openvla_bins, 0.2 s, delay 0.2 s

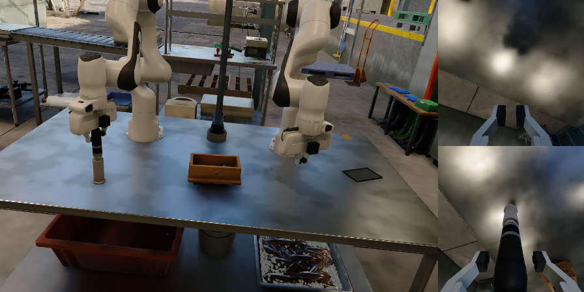R -440 -37 1261, -8 91 40, 40 -34 85, 58. L 285 48 1215, -9 91 40, 89 -11 44, 14. Camera 1460, 9 -91 -40

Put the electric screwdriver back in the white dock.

128 120 125 128 128 128 184 128 128 128 128 128 128 43
